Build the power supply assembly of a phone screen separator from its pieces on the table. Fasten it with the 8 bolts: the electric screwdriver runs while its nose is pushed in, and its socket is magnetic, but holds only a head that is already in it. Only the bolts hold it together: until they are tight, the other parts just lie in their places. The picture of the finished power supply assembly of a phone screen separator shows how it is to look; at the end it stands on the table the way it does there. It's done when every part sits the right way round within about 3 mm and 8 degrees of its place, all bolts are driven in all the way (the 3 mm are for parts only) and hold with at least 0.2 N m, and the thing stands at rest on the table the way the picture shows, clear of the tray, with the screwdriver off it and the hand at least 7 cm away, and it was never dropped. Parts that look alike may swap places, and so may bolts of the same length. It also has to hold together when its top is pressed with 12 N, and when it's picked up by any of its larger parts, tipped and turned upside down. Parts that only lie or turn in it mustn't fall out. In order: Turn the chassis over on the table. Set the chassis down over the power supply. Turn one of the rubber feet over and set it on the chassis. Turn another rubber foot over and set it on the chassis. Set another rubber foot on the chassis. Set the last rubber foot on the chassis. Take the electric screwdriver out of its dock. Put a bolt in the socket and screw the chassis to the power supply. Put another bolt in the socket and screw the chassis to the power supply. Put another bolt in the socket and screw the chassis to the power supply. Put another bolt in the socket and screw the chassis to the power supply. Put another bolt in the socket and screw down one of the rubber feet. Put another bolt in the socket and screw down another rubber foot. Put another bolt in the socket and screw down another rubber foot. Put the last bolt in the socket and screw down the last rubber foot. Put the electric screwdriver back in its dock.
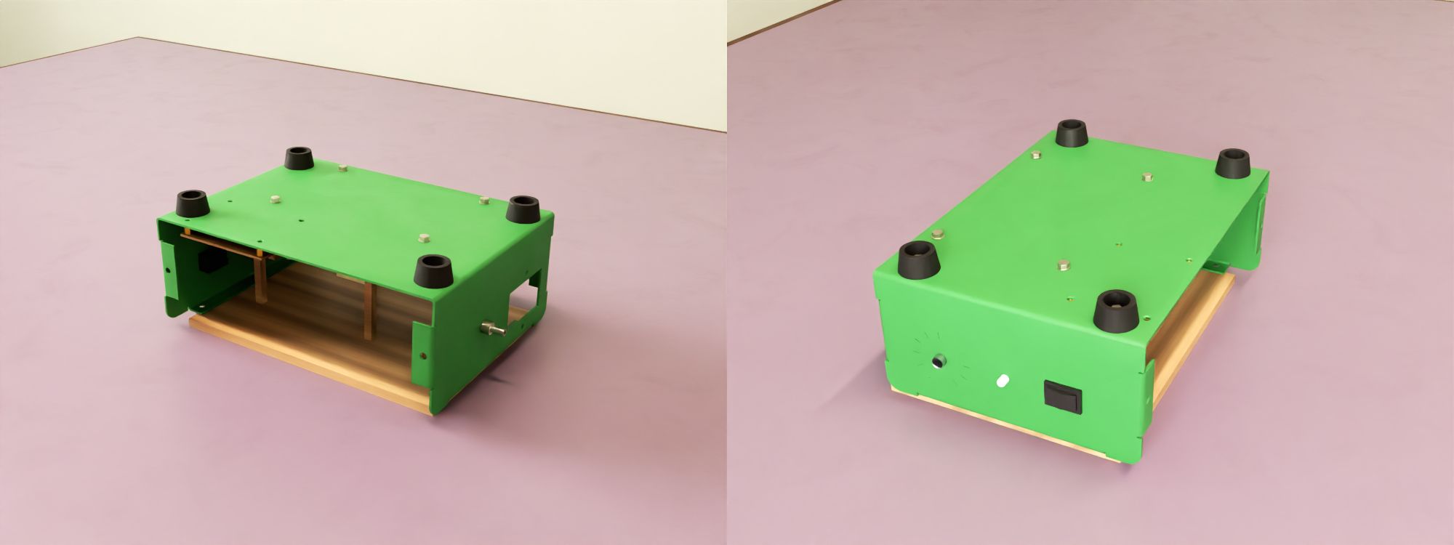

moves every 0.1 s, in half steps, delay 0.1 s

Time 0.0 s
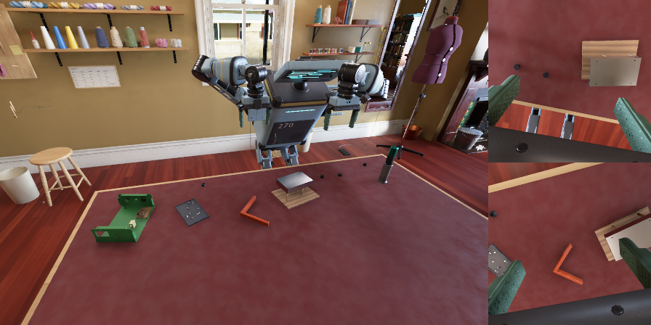C530 R511589486500600500597500523110e451535534 L598585467500600500403500477110e654556514

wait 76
B500499500
B500498500
B500496500
B500494500
B500492500
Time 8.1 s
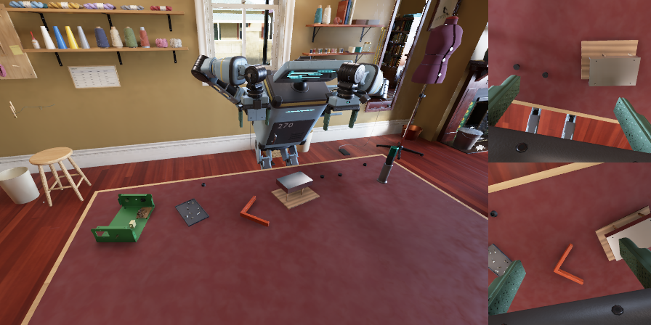C530 R510589485500600500597500523110e449535534 L597585467500600500403500477110e652556513

B500490500
B500489500
B500488500
B500486500
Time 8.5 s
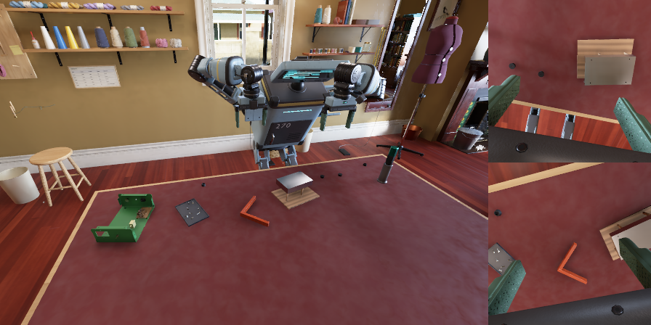C530 R506589484500600500597500523110e446535533 L593585466500600500403500477110e649556513

B501484500
B501482500
B500481500
B500479500
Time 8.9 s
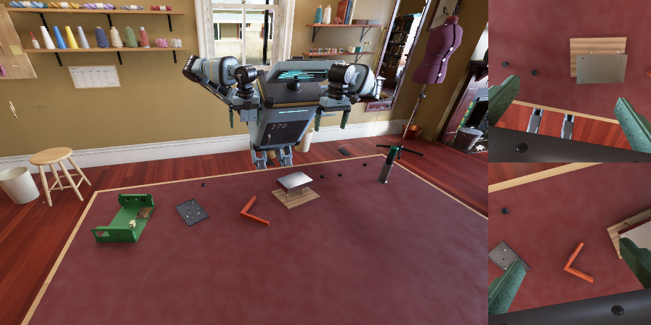C530 R498589482500600500597500523110e437535531 L586585464500600500403500477110e640556510

B500478500
B500477500
B500475500
B501474500
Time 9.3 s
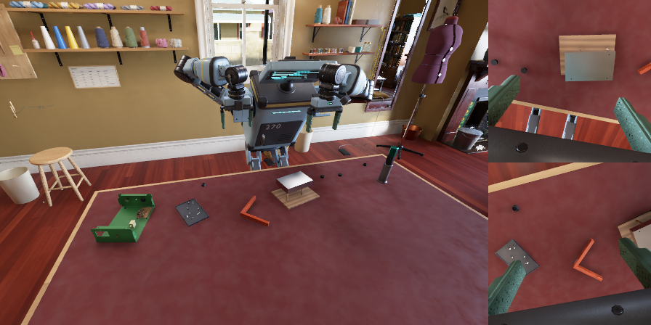C530 R489589480500600500597500523110e427535528 L576585461500600500403500477110e630556508

B501472500
B500471500
B500470500
B501469500
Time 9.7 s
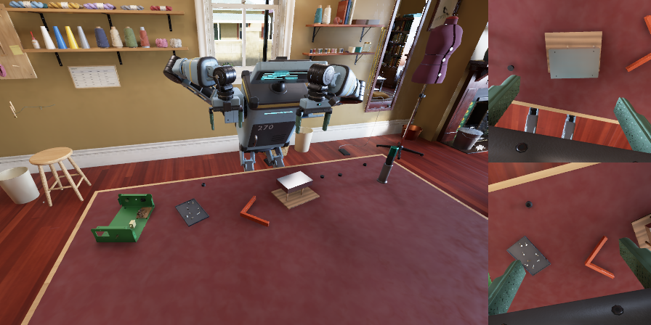C530 R478589477500600500597500523110e418535526 L566585459500600500403500477110e621556506

B501468500
B500467500
B500466500
B500465500
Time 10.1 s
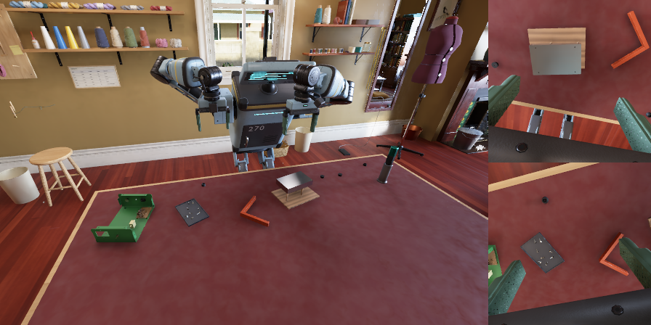C530 R463589473500600500597500523110e401535522 L550585455500600500403500477110e603556501

B501464500
B501463500
B501462500
B500462500
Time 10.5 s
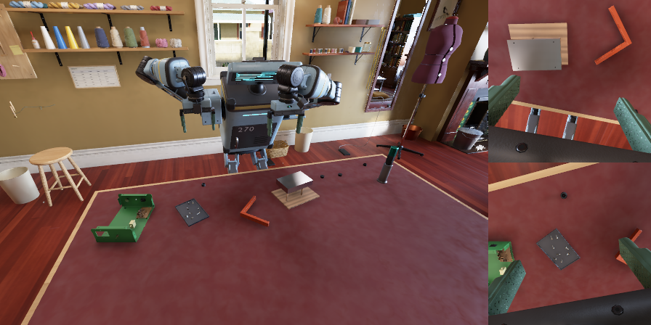C530 R449589470500600500597500523110e389535519 L537585451500600500403500477110e592556498

B500461500
B500461500
B501461500
B501460499
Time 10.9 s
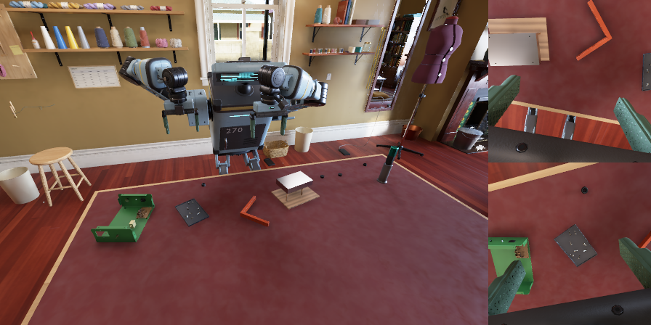C530 R430589465500600500597500523110e368535514 L518585447500600500403500477110e571556493

B501460499
B500459500
B500460500
B501459500
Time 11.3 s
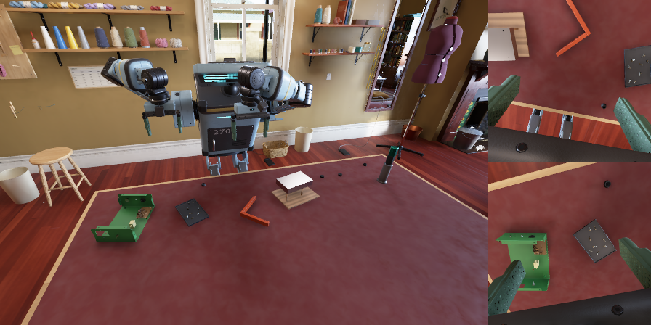C530 R413589461500600500597500523110e351535509 L500585442500600500403500477110e554556489

B501459500
B501460500
B500460500
B500460500
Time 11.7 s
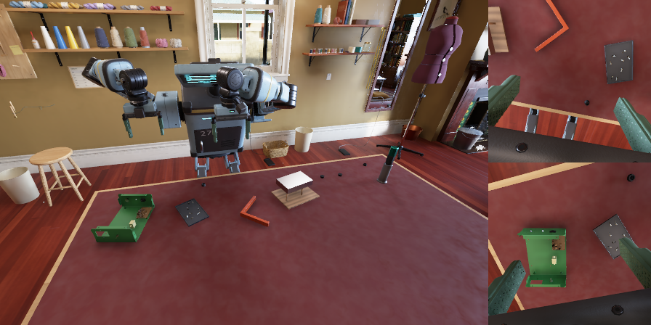C530 R398589457500600500597500523110e338535506 L485585438500600500403500477110e540556485

B500460500
B501461500
B501462500
B501462500
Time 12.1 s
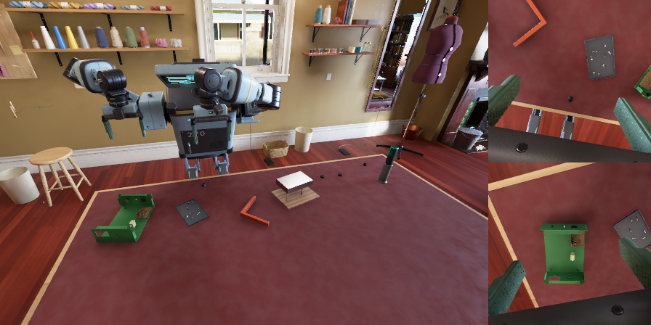C530 R378589452500600500597500523110e317535501 L466585434500600500403500477110e519556480

B500462500
B500463500
B501464500
B501465500
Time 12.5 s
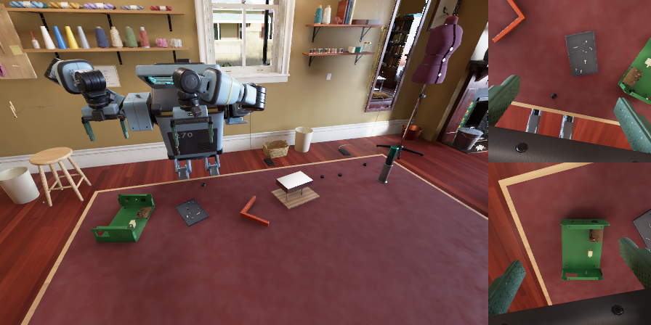C530 R362589449500600500597500523110e301535497 L450585430500600500403500477110e503556476

B500466500
B500466500
B501468500
B501469500
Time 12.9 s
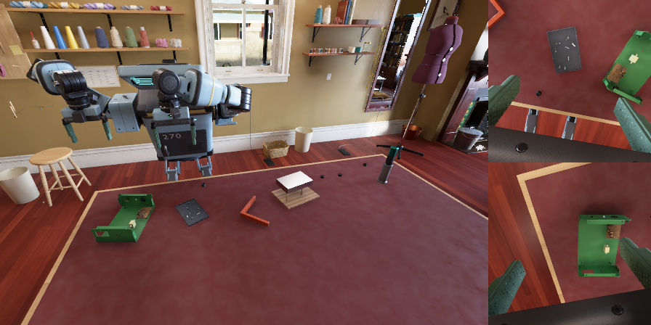C530 R348589445500600500597500523110e286535493 L435585426500600500403500477110e489556472

B500470500
B500471500
B500472500
B500473500
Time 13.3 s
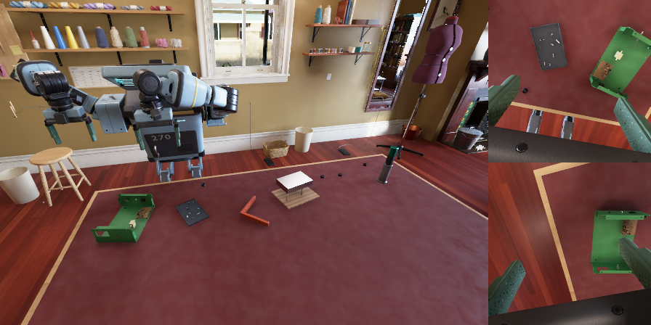C530 R335589442500600500597500523110e274535490 L423585423500600500403500477110e476556469

B501475500
B501476500
B500478500
B500479500
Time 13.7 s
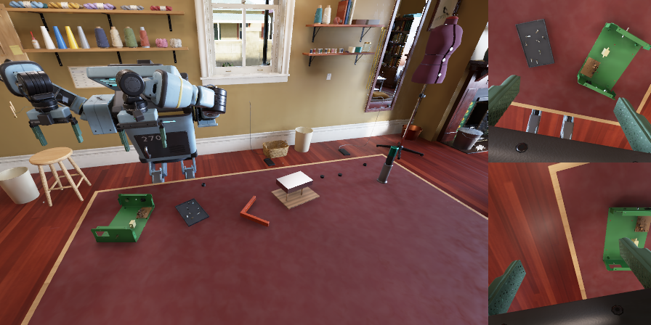C530 R324589439500600500597500523110e263535488 L412585420500600500403500477110e466556467

B500481500
B500482500
B500484500
B501485500
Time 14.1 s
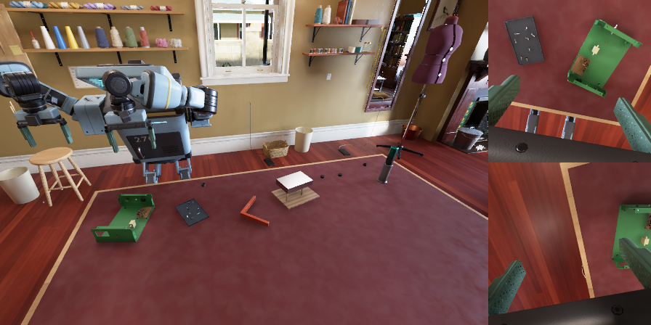C530 R316589437500600500597500523110e256535486 L404585418500600500403500477110e458556465

B501487500
B500489500
B500490500
B500492500
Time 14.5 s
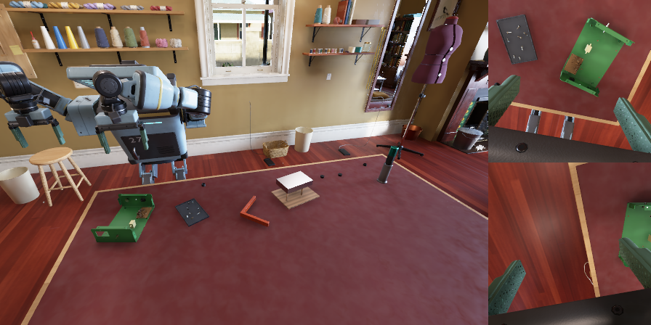C530 R311589435500600500597500523110e251535484 L398585417500600500403500477110e453556463

B500494500
B500496500
B500497500
hold
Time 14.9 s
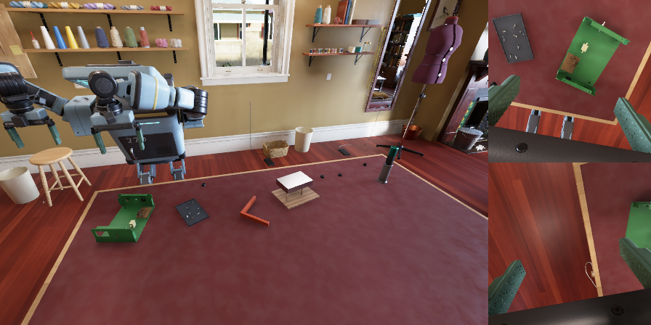C530 R309589435500600500597500523110e249535484 L396585416500600500403500477110e451556463

hold
B500499500
B500497500
B500496500
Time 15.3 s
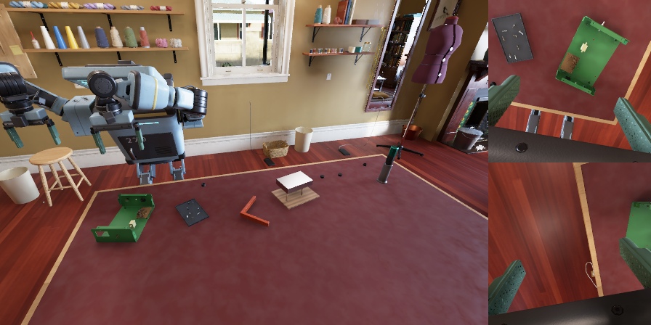C530 R308589435500600500597500523110e248535484 L396585416500600500403500477110e451556463

B500495500
B500495500
B500494500
B500493500
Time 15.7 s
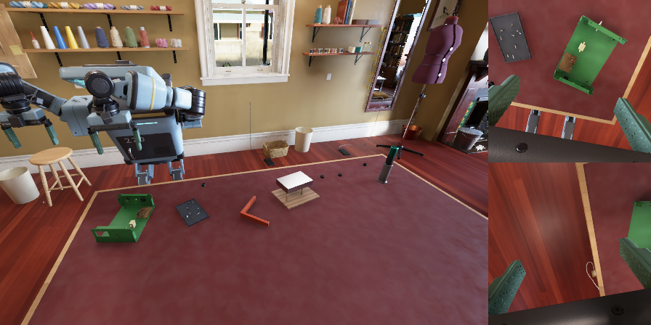C530 R306589434500600500597500523110e246535483 L394585416500600500403500477110e448556462

B500492500
B500492500
B500491500
B500491500
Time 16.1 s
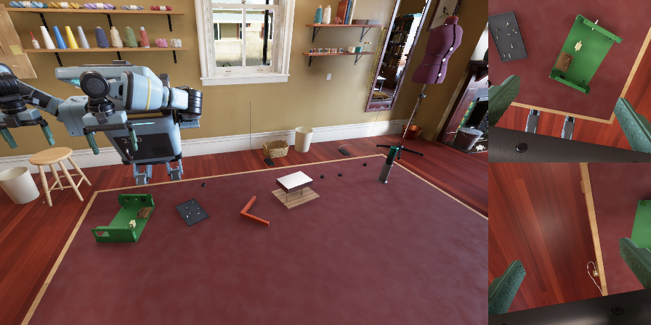C530 R303589434500600500597500523110e242535482 L390585415500600500403500477110e445556462

B500490500
B501490500
B501490500
B500489500
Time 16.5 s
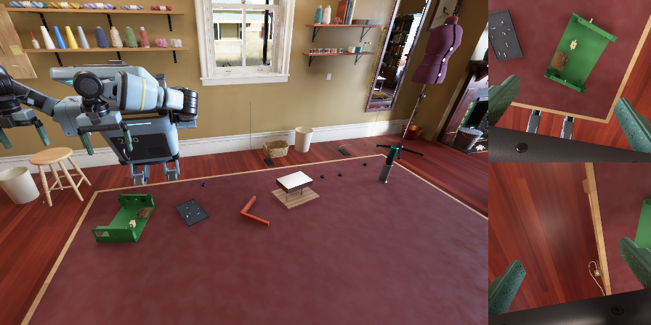C530 R299589433500600500597500523110e239535481 L386585414500600500403500477110e442556461

B500489500
B500489500
B500490500
B500490500
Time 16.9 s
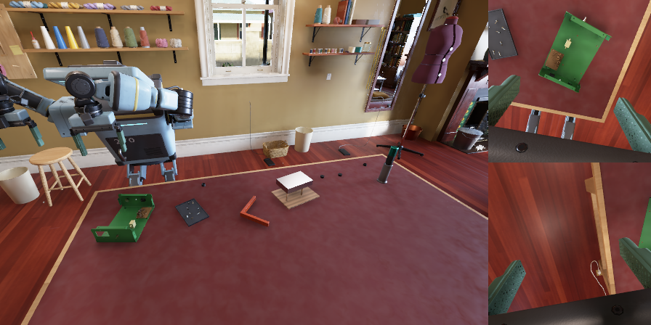C530 R294589431500600500597500523110e233535480 L381585413500600500403500477110e436556459

B500490500
B500491500
B500492500
B500492500
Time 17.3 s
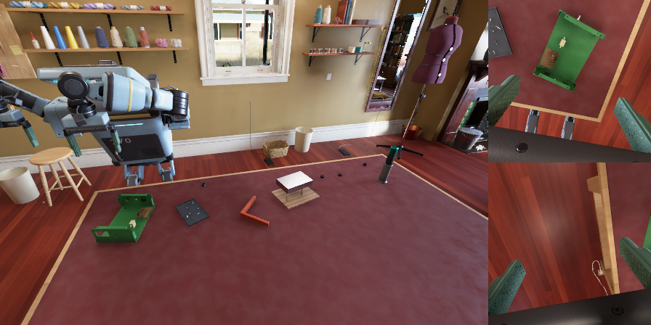C530 R290589430500600500597500523110e230535479 L377585412500600500403500477110e432556458

B500492500
B500493500
B500494500
B500495500
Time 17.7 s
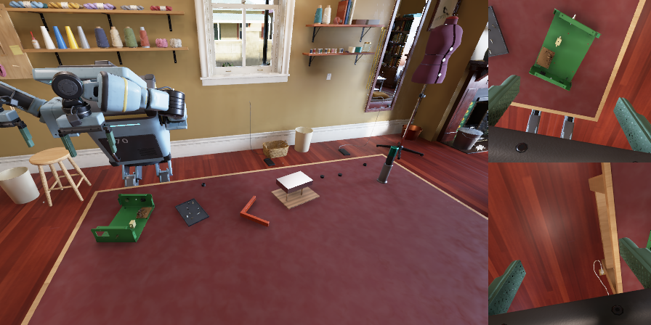C530 R287589430500600500597500523110e227535479 L374585411500600500403500477110e430556458

B500496500
B500497500
B500498500
hold
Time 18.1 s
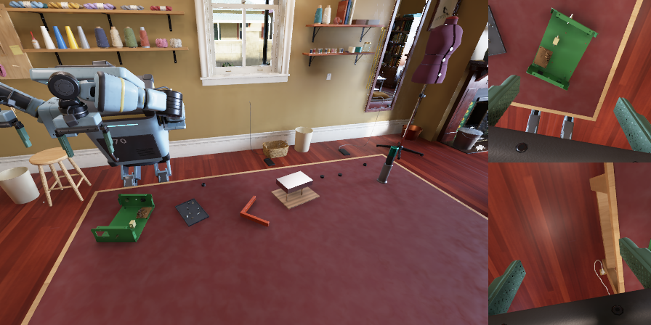C530 R285589429500600500597500523110e225535478 L373585411500600500403500477110e428556457

hold
hold
hold
hold
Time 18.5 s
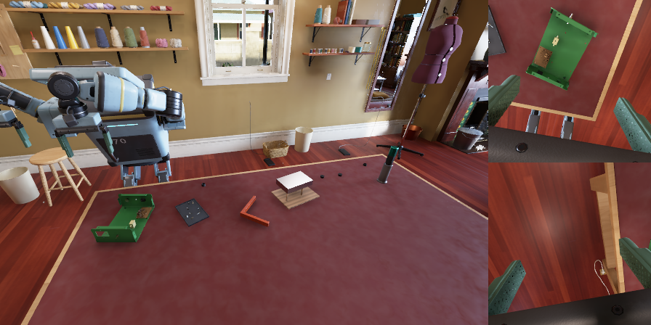C530 R285589429500600500597500523110e225535478 L372585411500600500403500477110e428556457

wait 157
R499500498499502498500
R498502492496504497500
R497506486492508498500
R493508479489510497500
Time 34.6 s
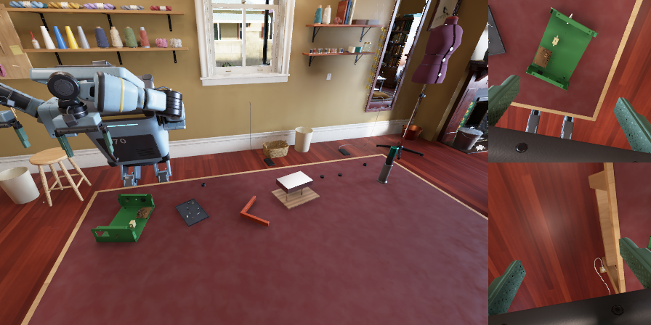C530 R285589428501600497598500520110e224536478 L372585411500600500403500477110e428556457

R490508474486514496500
R489508467483518494500e488508511
R489508463481520490500
R488508458477520487500e483518514
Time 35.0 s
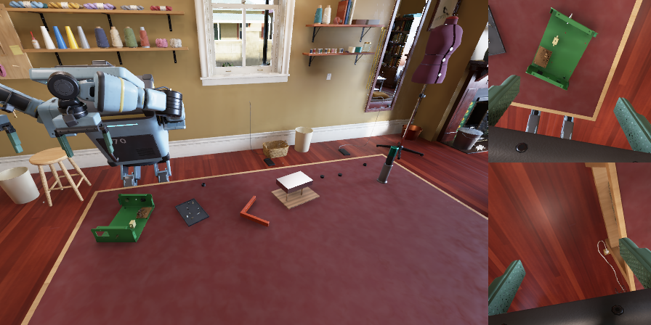C530 R282591421505599484600496507110e221539480 L372585411500600500403500477110e428556457

R486510453474522487500
R485508449472524483500e479522516
R487504448472524481500
R490502444470522478500e476530515
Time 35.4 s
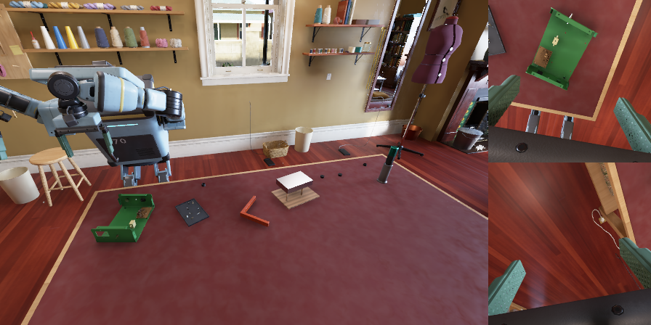C530 R279593410512592463598484492110e217543483 L372585411500600500403500477110e428556457

R491498443468518474500
R494492444466514475500e475538514
R499486444463510475500e479534512
R505478447461504476500
